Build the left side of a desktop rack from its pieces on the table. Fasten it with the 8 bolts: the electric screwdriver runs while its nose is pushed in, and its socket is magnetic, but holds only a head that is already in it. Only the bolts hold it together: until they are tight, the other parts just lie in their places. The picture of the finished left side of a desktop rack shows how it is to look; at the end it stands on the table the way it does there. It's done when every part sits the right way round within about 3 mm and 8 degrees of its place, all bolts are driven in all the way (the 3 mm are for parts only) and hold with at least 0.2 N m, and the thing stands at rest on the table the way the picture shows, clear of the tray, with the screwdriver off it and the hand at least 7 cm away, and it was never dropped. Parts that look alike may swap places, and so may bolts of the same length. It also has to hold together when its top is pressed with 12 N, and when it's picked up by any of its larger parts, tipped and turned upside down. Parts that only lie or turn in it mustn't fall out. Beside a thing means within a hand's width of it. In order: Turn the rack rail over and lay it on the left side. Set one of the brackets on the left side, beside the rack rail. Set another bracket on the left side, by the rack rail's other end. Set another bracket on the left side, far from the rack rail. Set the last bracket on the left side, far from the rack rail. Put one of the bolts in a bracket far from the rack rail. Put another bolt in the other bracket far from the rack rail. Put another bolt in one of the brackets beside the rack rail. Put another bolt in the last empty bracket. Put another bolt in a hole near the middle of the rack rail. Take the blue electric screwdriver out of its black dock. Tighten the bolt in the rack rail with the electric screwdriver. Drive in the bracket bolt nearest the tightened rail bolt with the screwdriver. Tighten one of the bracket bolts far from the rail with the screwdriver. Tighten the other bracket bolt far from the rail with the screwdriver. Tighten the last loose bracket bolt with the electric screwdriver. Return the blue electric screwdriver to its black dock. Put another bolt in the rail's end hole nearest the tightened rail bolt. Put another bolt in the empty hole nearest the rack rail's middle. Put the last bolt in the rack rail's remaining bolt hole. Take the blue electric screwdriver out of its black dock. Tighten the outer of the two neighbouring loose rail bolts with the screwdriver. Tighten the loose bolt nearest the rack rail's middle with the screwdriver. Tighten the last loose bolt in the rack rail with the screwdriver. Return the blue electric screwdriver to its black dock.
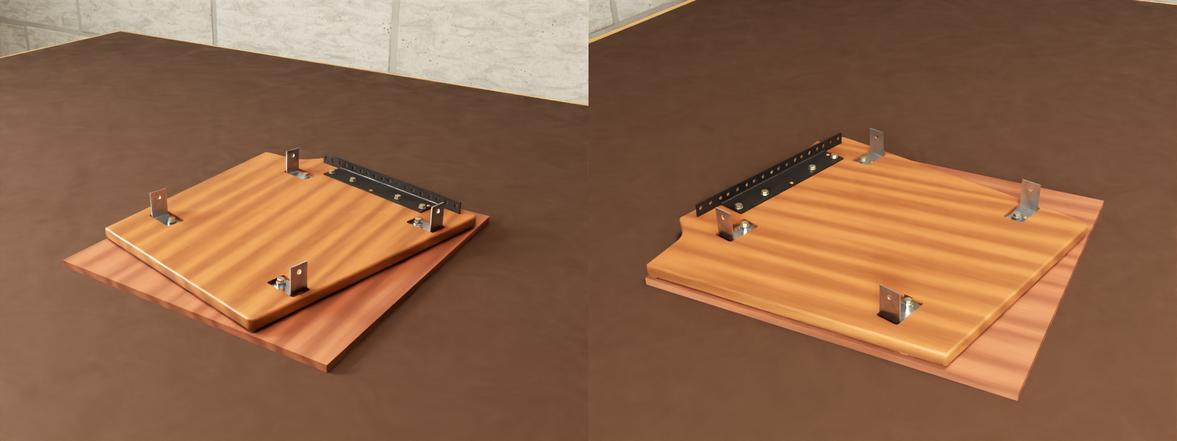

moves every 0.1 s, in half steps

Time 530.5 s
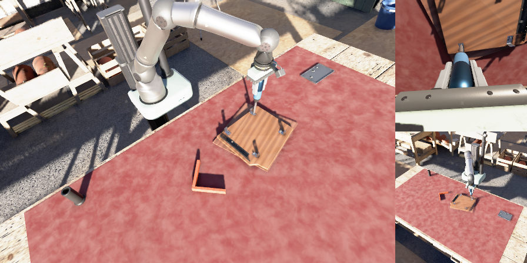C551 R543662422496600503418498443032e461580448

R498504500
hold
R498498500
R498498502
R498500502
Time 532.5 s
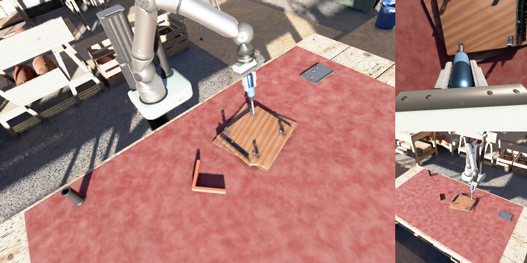C551 R536663430514597480417500444032e447568462

R497498504
R498498502
R502496498
R507492491507500507500
R510490485513500510500
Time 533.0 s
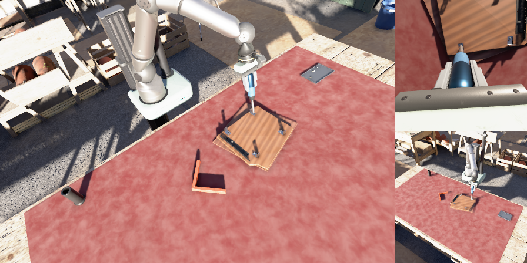C551 R537663429511598483417499444032e448569461

R514494480516500512500
R514496482514500512500
R514496482514500512500
R512498482513500510500
R509500489
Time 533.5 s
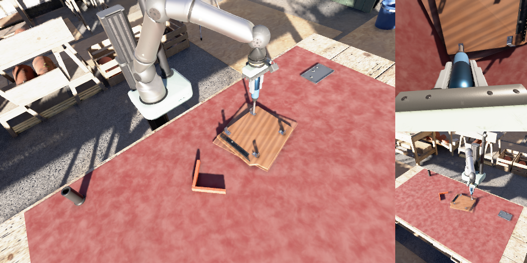C551 R541662424501600496418499443032e456575453

R504502498502500502500
R500500502
R500502502
hold
hold
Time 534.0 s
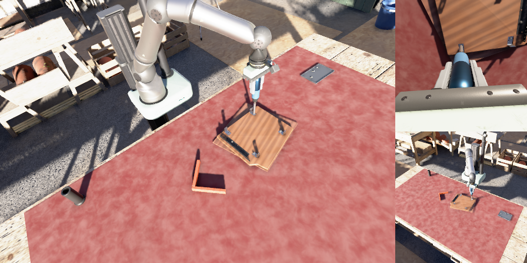C551 R541663424501600496418498443032e457576453

hold
hold
hold
hold
hold
hold
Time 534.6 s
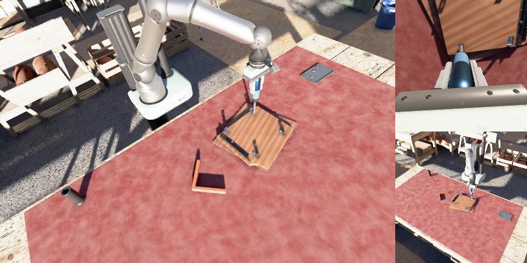C551 R541663424501600496418498443032e457576453

hold
hold
hold
hold
hold
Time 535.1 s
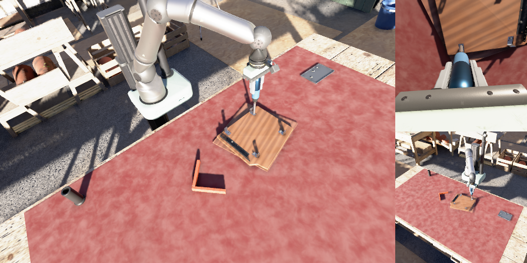C551 R541663424501600496418498443032e457576453

hold
hold
hold
hold
hold
hold
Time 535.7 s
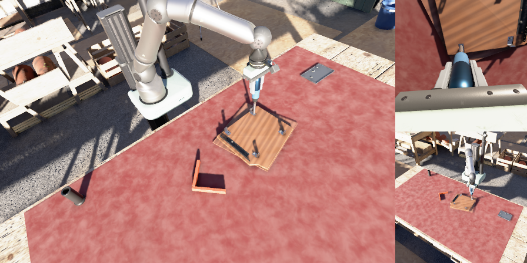C551 R541663424501600496418498443032e457576453

hold
hold
hold
hold
hold
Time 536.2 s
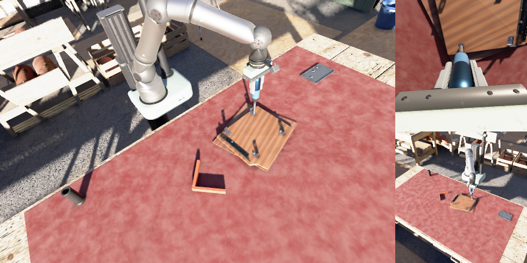C551 R541663424501600496418498443032e457576453

hold
hold
hold
hold
hold
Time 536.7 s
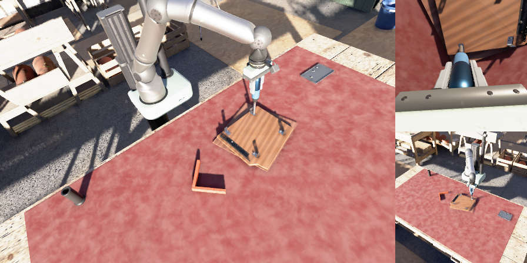C551 R541663424501600496418498443032e457576453

hold
hold
hold
hold
hold
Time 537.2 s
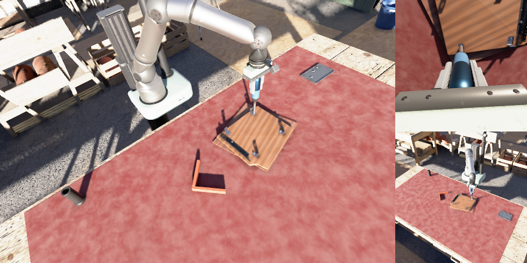C551 R541663424501600496418498443032e457576453

hold
hold
hold
hold
hold
